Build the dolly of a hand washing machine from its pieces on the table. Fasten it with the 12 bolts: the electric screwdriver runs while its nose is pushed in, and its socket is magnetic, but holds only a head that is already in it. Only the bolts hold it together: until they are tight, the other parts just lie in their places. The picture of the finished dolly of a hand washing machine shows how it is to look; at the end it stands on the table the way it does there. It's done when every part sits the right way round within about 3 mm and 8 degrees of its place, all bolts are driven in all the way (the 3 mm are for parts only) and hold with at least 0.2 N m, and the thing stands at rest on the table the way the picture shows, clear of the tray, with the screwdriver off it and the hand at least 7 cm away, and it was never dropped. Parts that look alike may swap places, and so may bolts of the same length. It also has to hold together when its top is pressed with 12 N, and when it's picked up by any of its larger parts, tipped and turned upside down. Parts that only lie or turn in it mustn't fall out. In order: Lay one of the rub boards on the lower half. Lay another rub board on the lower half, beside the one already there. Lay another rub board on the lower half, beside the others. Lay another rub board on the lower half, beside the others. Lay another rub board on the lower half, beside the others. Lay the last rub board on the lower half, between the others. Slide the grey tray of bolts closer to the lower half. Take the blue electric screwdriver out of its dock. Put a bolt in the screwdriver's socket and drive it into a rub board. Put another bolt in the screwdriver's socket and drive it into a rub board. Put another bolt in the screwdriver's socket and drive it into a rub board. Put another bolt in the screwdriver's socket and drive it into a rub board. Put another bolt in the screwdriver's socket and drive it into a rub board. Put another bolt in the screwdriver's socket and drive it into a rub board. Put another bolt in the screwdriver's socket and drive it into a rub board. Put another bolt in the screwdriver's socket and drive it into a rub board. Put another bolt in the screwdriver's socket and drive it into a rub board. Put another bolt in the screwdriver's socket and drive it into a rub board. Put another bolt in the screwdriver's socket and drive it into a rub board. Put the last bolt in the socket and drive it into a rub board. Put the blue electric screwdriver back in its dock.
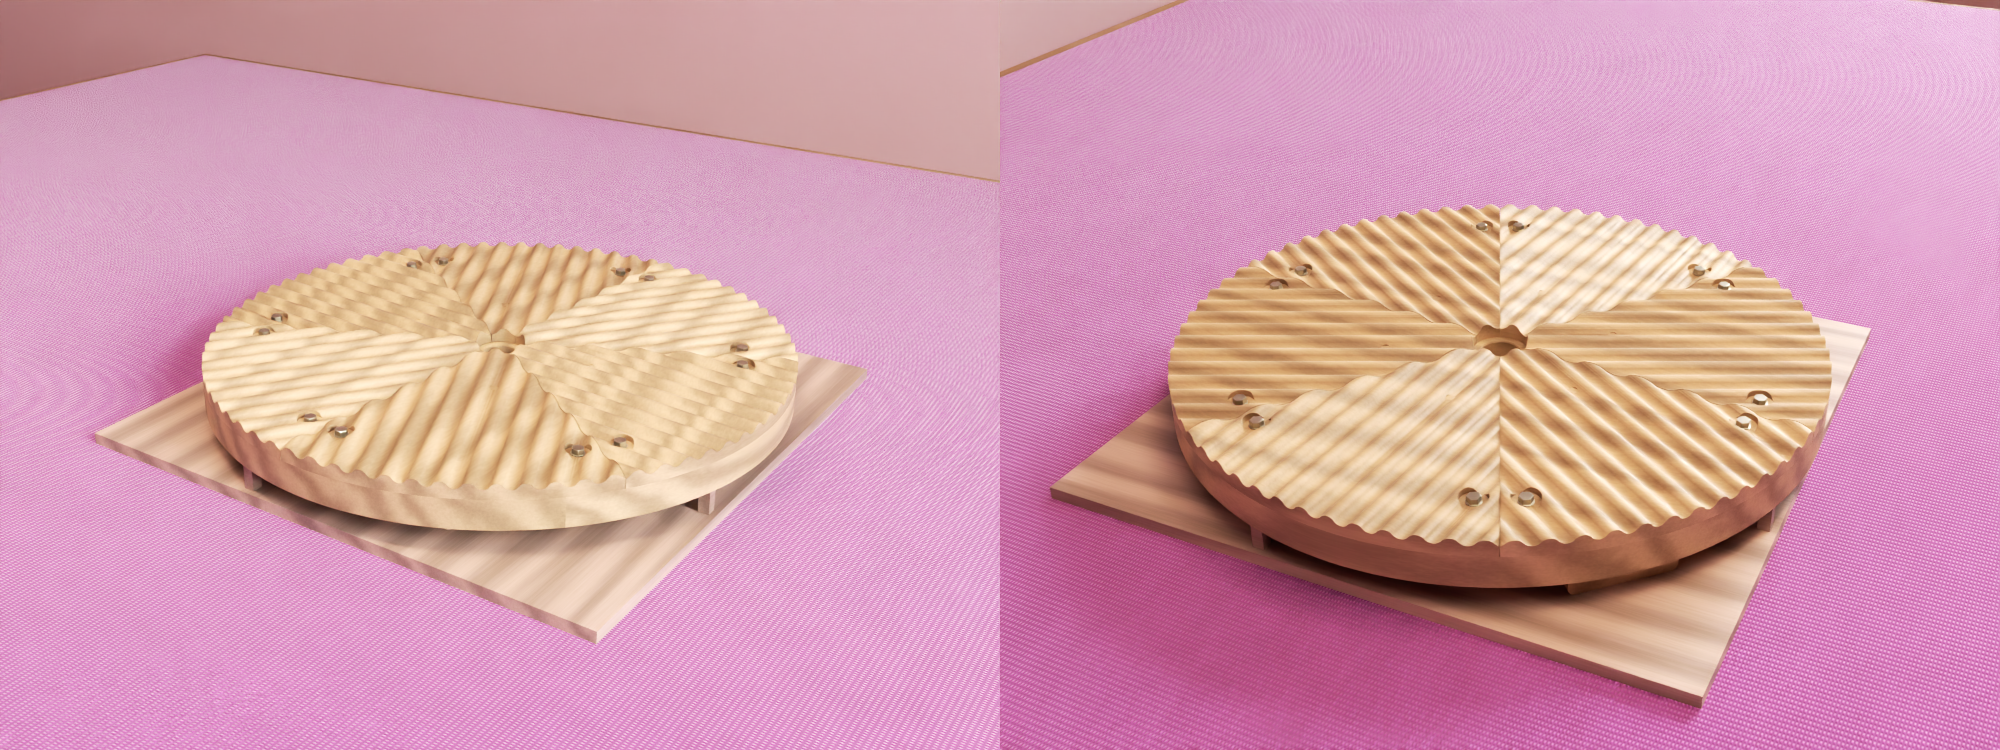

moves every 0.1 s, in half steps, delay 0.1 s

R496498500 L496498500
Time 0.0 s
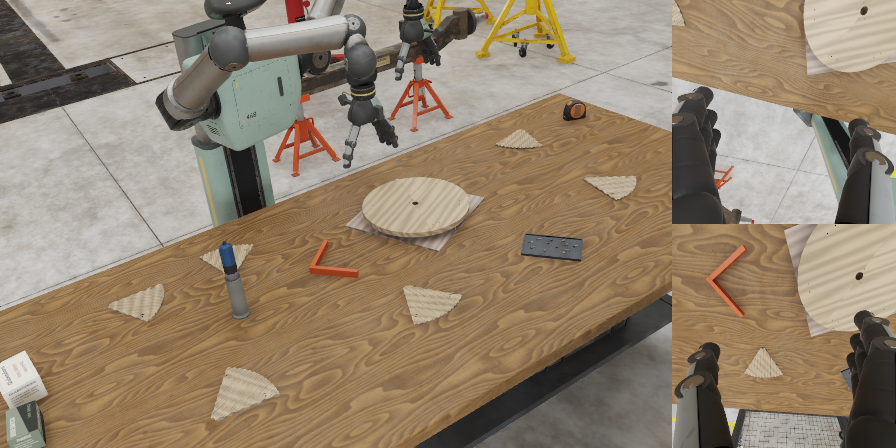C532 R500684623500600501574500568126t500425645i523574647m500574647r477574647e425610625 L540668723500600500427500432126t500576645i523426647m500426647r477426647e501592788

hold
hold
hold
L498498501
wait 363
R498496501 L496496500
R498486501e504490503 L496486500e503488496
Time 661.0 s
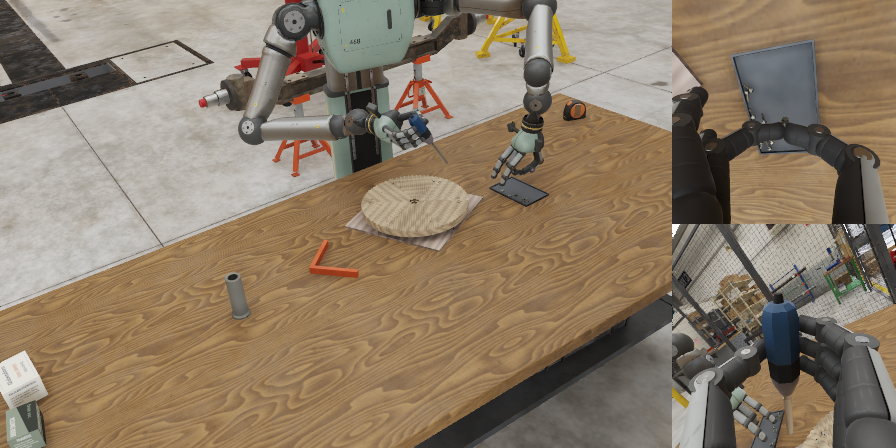C532 R535688657570485430444549433025t500477645i523520647m500519646r477519646e412707728 L610741679485599502593514535000t500508628i523422645m500494631r477422645e635639744

L449470494498434526500
L446484493501430531500m500513491
L445492496506430536500
Rm500481492 L446488493507432537500m500511492
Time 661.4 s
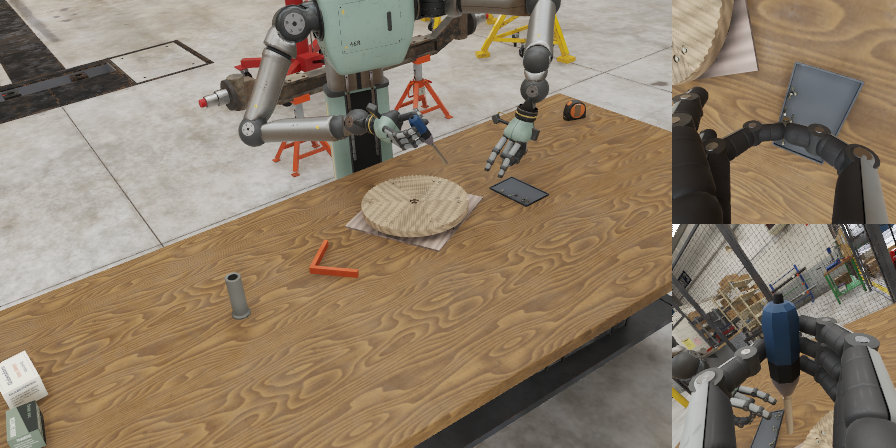C532 R535688657570485430444549433025t500477645i523520647m500519646r477519646e412708727 L600734677469595490563528572000t500509629i523422645m500495630r477422645e640640752

L447488495510434540500
R499496503 L445488496513436541500
L444490494517438543500
L444490494519440547500t500493496
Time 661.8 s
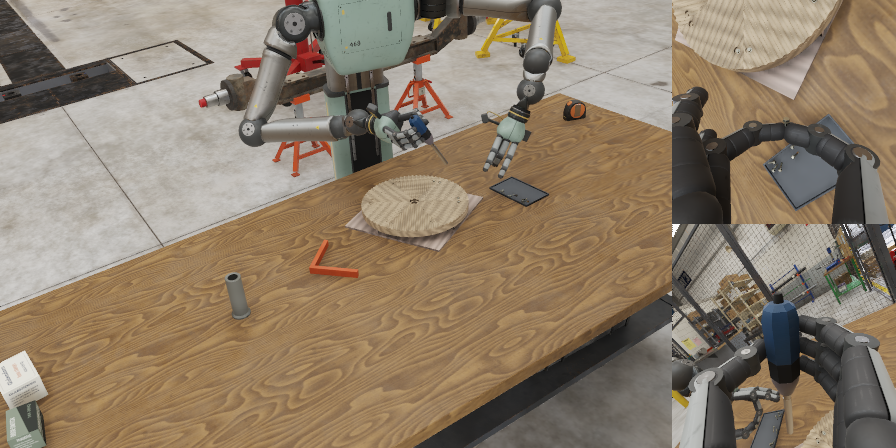C532 R535688657570485430444549433025t500477645i523520647m500519646r477519646e412708727 L588732675451584477511532594000t500509629i523422645m500495630r477422645e643648761

L442488493521444548500
L433486491524446548500
L422486486521456543500
L418486483512474526500e488524482
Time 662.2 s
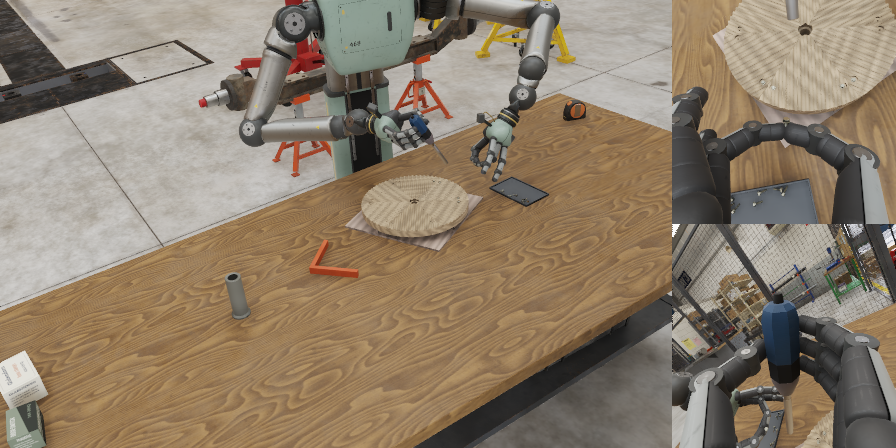C532 R535688657570485430444549433025t500477645i523520647m500519646r477519646e412708727 L574729673437569465461511592000t500509629i523422645m500495630r477422645e644656767

R498498501 L422488483505488513500
L443490488
L469494494
Lm500511493
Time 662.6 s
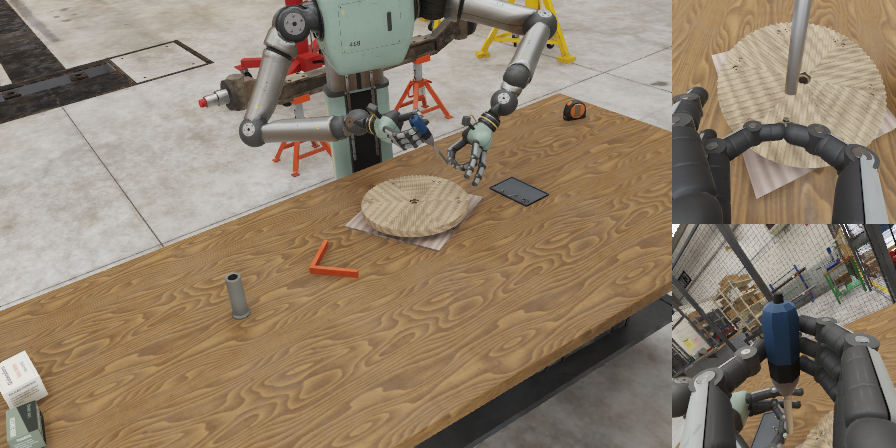C532 R535688657570485430444549433025t500477645i523520647m500519646r477519646e412708727 L559727669433563461450500586000t500509629i523422645m500495630r477422645e641660762

L496498502
hold
hold
Lt500493495
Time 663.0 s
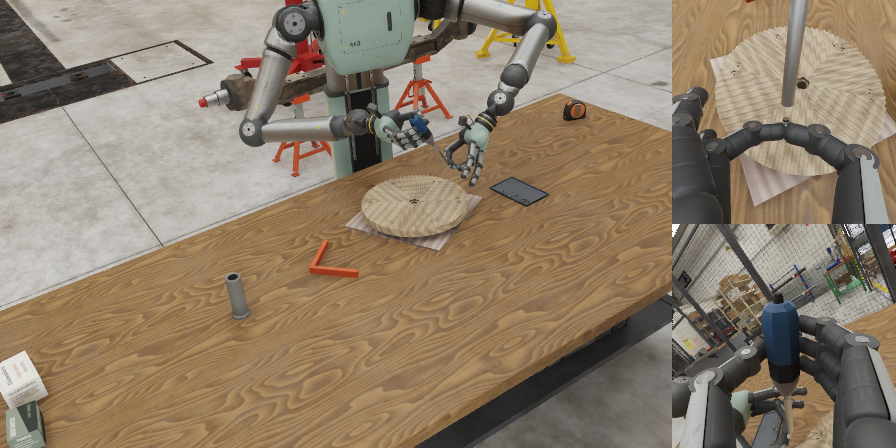C532 R535688657570485430444549433025t500477645i523520647m500519646r477519646e412708727 L558726669433563461450500586000t500509629i523422645m500495631r477422645e641661762

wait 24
Lm500510494
hold
hold
hold
hold
hold
hold
hold
hold
hold
hold
hold
Lt500493494
hold
hold
hold
hold
hold
hold
hold
hold
hold
hold
hold
hold
hold
hold
hold
hold
Lm500510495
hold
hold
Lt500492494
hold
hold
hold
Rr500481493 Lm500509495
hold
hold
hold
hold
hold
hold
hold
hold
hold
hold
hold
hold
hold
hold
hold
hold
hold
hold
hold
hold
hold
hold
Lt500492493
hold
hold
hold
hold
hold
hold
hold
hold
Lm500509496
hold
hold
hold
hold
hold
hold
hold
Lm500508496
L496496500m500507497
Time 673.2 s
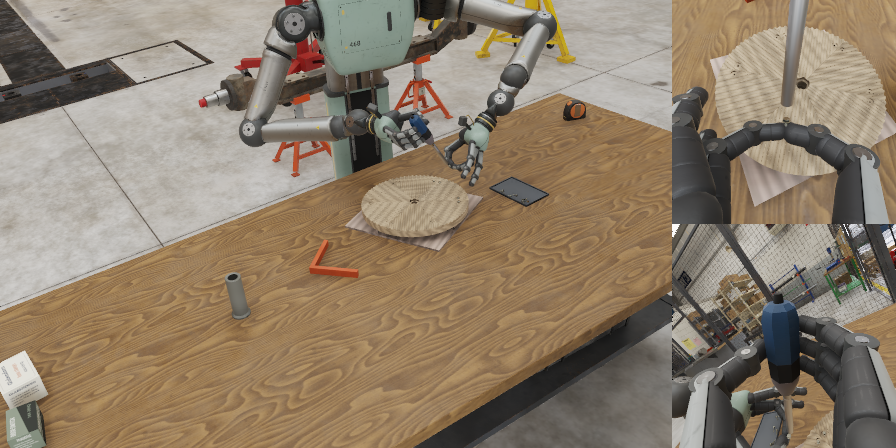C532 R535688657570485430444549433025t500477645i523520647m500519646r477519646e412708727 L558726669433563461450500586000t500509629i523422645m500495631r477422645e641661762

L492490498t500493494m500506497
L490488494t500494494m500505498
L491488496t500497497i500497499m500502499r500497499
L493488499i500494497r500494497
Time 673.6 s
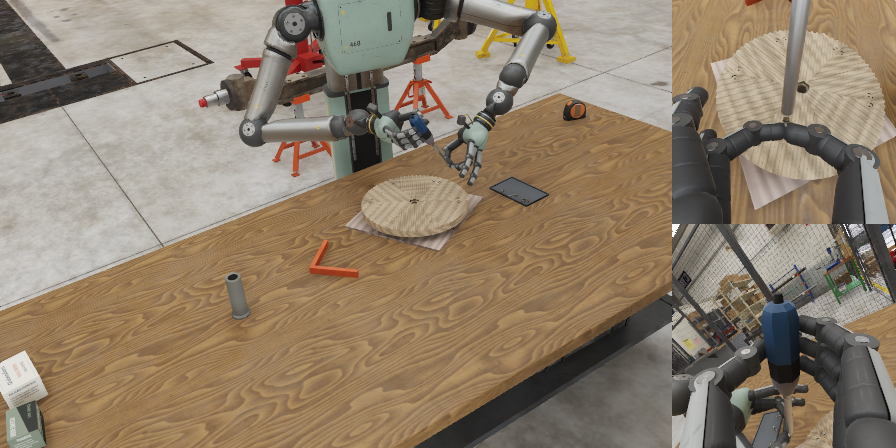C532 R535688657570485430444549433025t500477645i523520647m500519646r477519646e412708727 L556725668433563461450500586000t500509629i523422645m500495631r477422645e640660761

L493486499i500493496r500493497
L495488498t500496497m500503499r500494497
L495488498t500495496i500498499m500504498r500498499
L492488498i500502501m500505498r500502501
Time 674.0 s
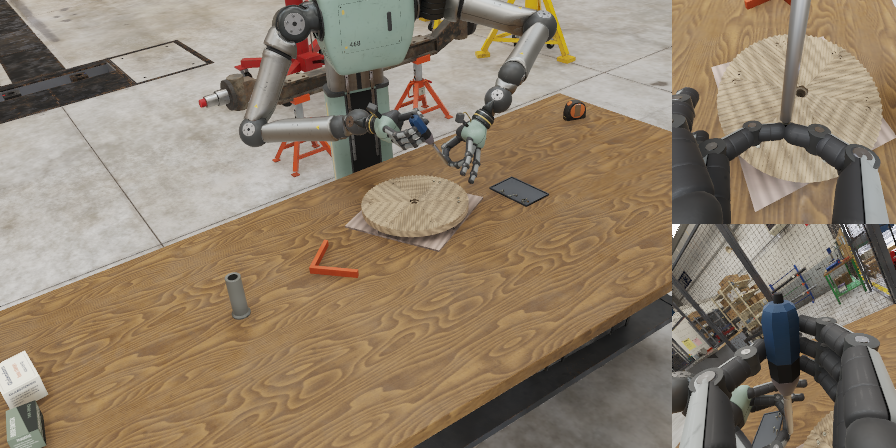C532 R535688657570485430444549433025t500477645i523520647m500519646r477519646e412708727 L555723667433563461450500586000t500509629i523415641m500495631r477415642e640660760

L492486498i500504502r500505502
L492484498i500505503r500505503
Rt500531485 L492484498i500504502r500504502
L492486498i500503502r500503502
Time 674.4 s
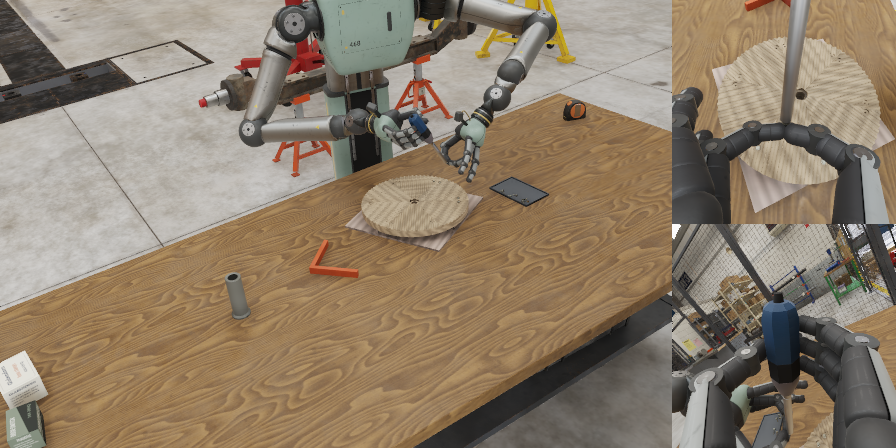C532 R535687657570484430444549433025t500477645i523520647m500519646r477519646e412708727 L555722667433563461450500586000t500509629i523419643m500494631r477419644e640660759

Li500503501
L495490498t500495497m500507497
Lt500497499m500508495r500501500
L497496499
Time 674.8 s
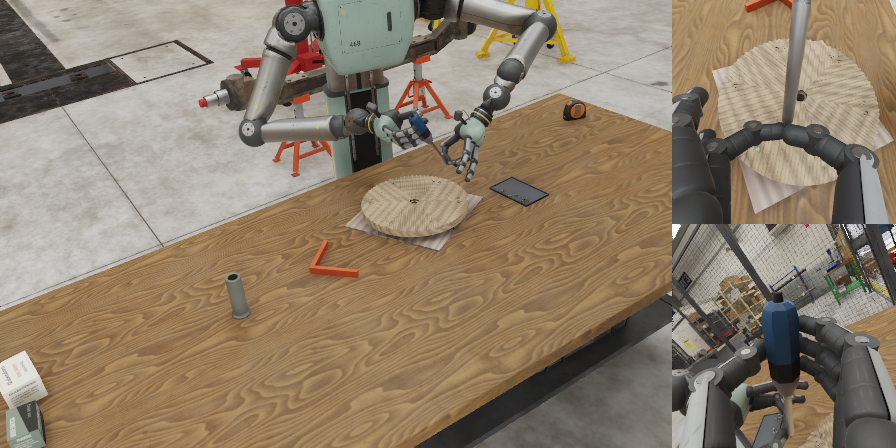C532 R535687657570484430444549433025t500477645i523520647m500519646r477519646e412708727 L554721667433563461450500586000t500507627i523423645m500495631r477421645e640659759

L501502502
L501502502
hold
L496498502
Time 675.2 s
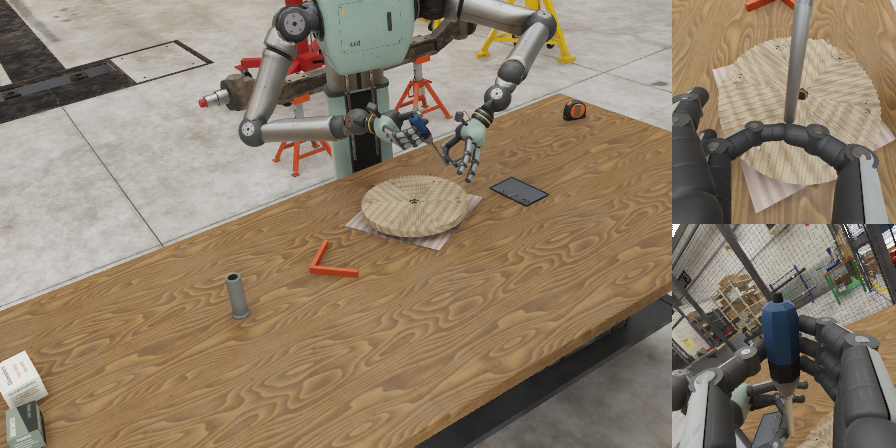C532 R535687657570485430444549433025t500477645i523520647m500519646r477519646e412708727 L555722667433563461450500586000t500508628i523423645m500496630r477422645e640660759

hold
L496496502
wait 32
Rm500481493
hold
hold
hold
hold
hold
hold
hold
hold
hold
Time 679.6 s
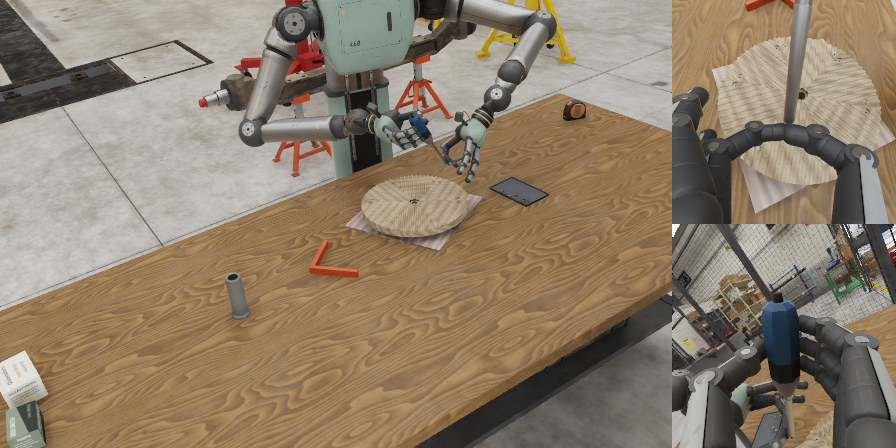C532 R535688657570485430444549433025t500477645i523520647m500519646r477519646e412708727 L555722667433563461450500586000t500508628i523423645m500496630r477422645e640660759

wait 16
Rt500531486
L498498501t500499499i500493497m500503497r500494497
L499500503t500503500i500484491m500497499r500484491
L500502504t500505501i500480488m500493500r500483490
L503506505i500484489m500493501r500487491
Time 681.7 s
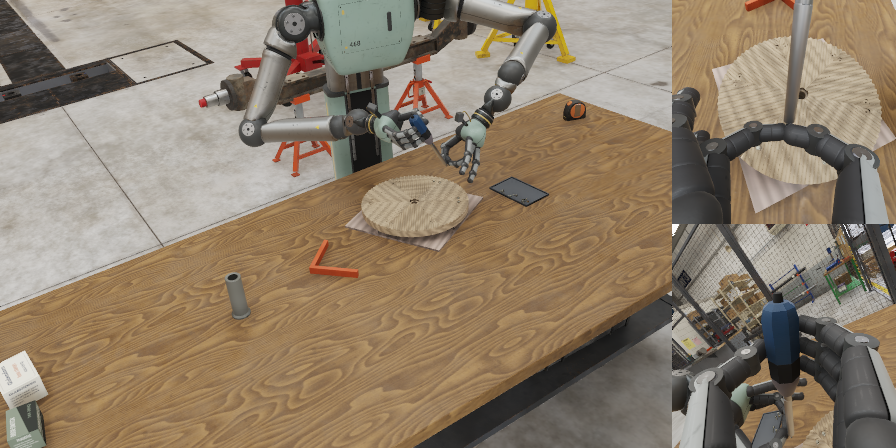C532 R535688657570485430444549433025t500477645i523520647m500519646r477519646e412708727 L555722667433563461450500586000t500508627i523413640m500495630r477413640e640660759

L506512506t500505502i500488491m500495501r500489491
R498494501r500480492 L510516506r500492494
R488486500 L516510509r500495497
R477478499499498498500 L525504512t500501500r500497498
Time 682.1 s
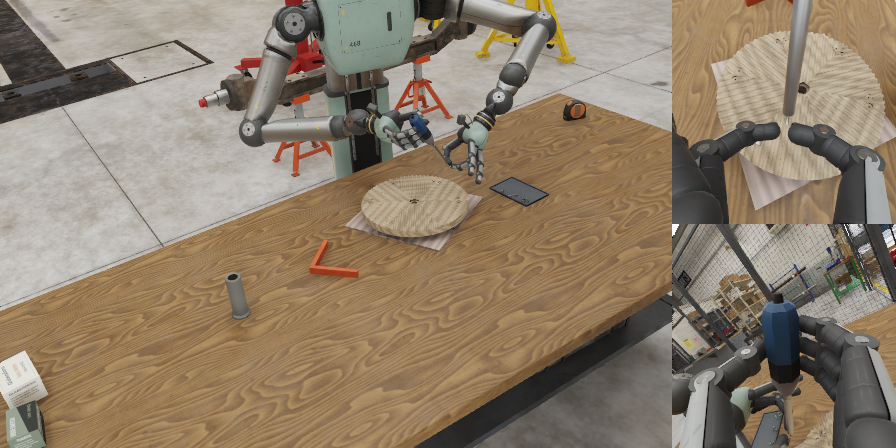C532 R535688657570485430444549433025t500477645i523520647m500519646r477519646e412708727 L557725668433563461450500586007t500513629i523398630m500489631r477399630e640661761

R466478509496488505500 L539500513499500498500e511484517
R461480524491478512500 L555502513498502492500m500499500
R464492538485468515500 L567506514493510479500
R475506550482460517500 L569514510490520465500
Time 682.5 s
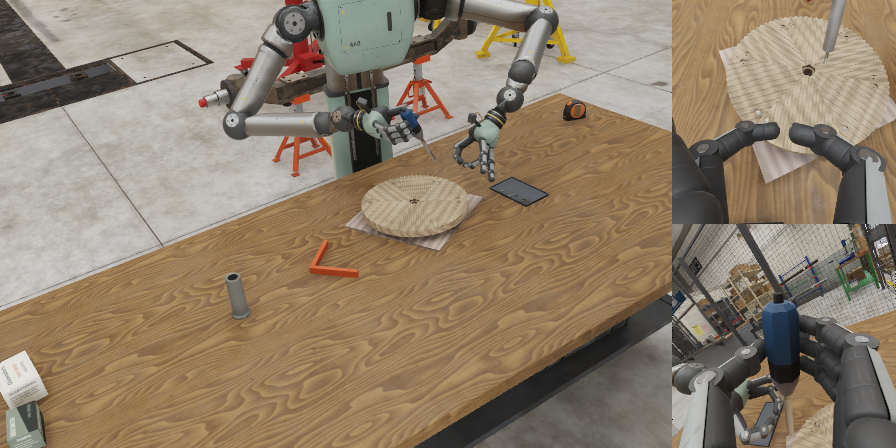C532 R528684660578486439450543425025t500477645i523520647m500519646r477519646e401700725 L567726670435565461451503587008t500514629i523398629m500488631r477398629e643658765

R480512554480456518500 L566516505488524457500
R480514554481456515500 L557518503488526454500
R481514553480458513500 L554518503490528453500
R482512555478456514500 L554518503494532451500
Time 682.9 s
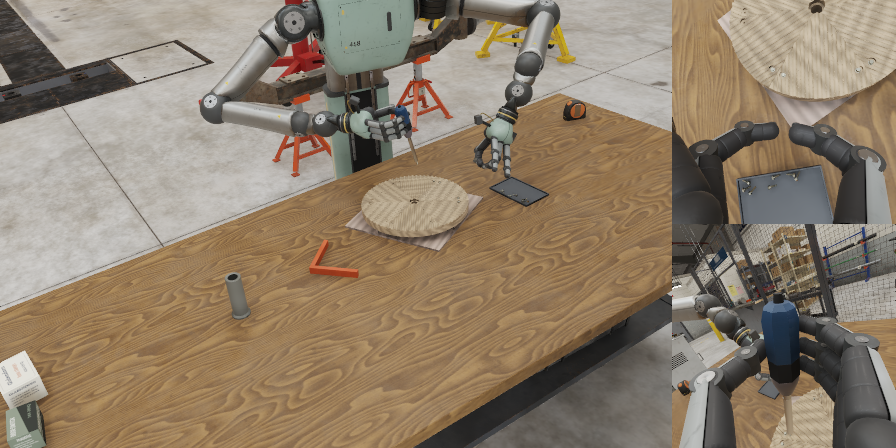C532 R524687673594490469472526408025t500477645i523520647m500519646r477519646e387684724 L581731671451580465473524593008t500514629i523398629m500488631r477398629e644653764

R483512553477456512500 L554518503496532455500
R482514551478456510500 L553520501498534455500e486474462
R482514551479456507500 L555520500501534456500
R486516549481458506500 L552520499501534456500
